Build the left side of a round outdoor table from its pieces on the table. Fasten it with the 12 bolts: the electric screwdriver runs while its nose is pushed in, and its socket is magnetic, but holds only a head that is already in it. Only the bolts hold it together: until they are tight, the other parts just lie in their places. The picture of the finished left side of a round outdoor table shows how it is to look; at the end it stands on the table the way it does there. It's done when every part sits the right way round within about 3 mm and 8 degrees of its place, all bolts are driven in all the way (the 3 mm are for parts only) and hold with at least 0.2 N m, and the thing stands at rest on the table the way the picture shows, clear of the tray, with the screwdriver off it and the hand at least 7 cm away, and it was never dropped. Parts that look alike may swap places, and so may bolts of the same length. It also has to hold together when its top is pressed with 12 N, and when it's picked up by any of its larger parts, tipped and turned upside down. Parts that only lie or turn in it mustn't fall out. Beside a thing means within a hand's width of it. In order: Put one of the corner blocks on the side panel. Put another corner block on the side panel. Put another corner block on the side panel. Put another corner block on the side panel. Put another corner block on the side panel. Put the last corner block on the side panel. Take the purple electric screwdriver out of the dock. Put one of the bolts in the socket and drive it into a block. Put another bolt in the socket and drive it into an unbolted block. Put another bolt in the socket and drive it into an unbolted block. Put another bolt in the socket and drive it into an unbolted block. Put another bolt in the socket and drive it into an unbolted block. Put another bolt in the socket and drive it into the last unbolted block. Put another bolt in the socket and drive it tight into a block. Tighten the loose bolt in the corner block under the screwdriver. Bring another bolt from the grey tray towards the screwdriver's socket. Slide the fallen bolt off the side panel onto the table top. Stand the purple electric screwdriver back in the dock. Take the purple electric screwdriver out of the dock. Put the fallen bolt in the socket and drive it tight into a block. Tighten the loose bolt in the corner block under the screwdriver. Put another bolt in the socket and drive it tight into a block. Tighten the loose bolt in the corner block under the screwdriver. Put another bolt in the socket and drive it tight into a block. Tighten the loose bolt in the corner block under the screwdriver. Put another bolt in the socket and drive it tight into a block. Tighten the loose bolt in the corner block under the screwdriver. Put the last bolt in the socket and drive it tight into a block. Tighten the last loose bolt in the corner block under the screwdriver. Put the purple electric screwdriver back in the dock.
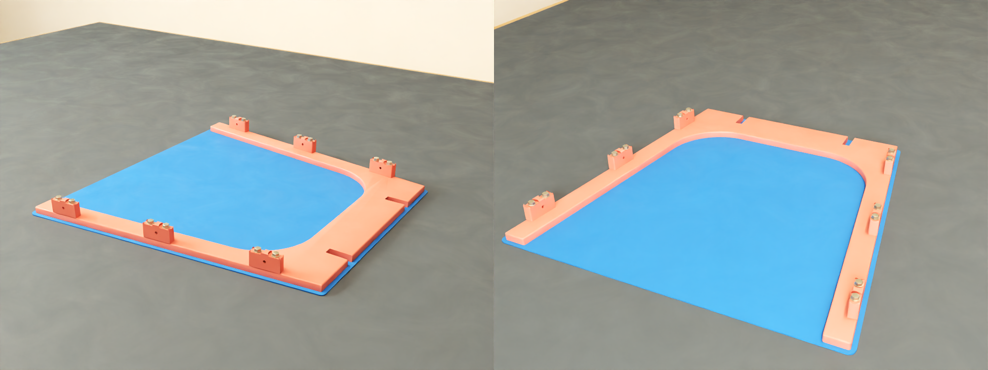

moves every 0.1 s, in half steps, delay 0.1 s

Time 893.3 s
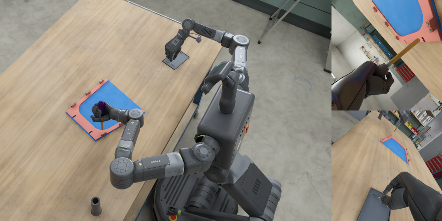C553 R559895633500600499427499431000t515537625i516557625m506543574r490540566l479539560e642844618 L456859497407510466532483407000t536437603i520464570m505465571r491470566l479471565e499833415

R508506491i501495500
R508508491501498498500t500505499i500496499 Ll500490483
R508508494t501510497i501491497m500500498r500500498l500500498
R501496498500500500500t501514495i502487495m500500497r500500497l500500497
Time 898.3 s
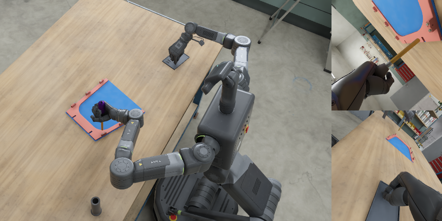C553 R565903635500600499429499429000t514546624i517552626m506545564r490543557l478542551e645844617 L456859497407510466532483407000t536437603i520464570m506465571r491470566l479471565e499833415

hold
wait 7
Ll501489483
R501498498
R501490498
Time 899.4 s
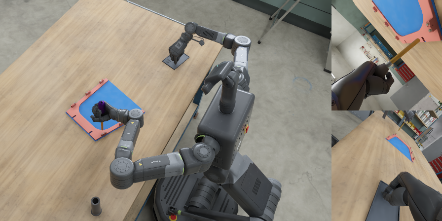C553 R565903635500600499429499429000t514546624i517552626m506545563r490543556l478542551e645844617 L456859497407510466532483407000t536437603i520464570m506465571r491470566l479471565e499833415

R497478500t503509497i502490496l500500501
R483462505500498500500t502503498i501495497m500499504r500498502l501499502 Lr499487488l500490483
R470460512500494500500t502495500i500502499m500499509r500498506l501498505
R458470520500492500500t501491500i498506500m500500508l501498507
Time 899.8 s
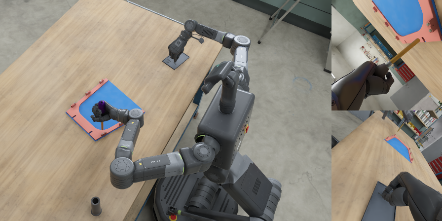C553 R564899636500600499430500429000t514545624i517551625m506544563r490543556l478541551e644844617 L456859497406510466532483407000t536437603i520464570m506465571r491470566l479471565e498833415

R455484523500492500500i499506501m500500506r500499505l500499506
R461490520500494500500t500495501i499504501m500500504r500500502 Ll499490483
R473492514r500500502l500500502 Lr498487487
R484494507503496500500r500500502
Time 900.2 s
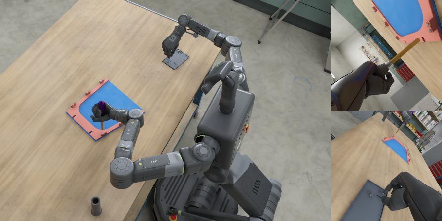C553 R555896640500600499433499425000t515537624i516557626m506544572r490541563l479539558e632847618 L455859497407510466532483407000t536437603i520464570m506465571r491470566l479471565e499833415

R490494502r500500502
R494496501500498500500r500500502
hold
Lm500491482
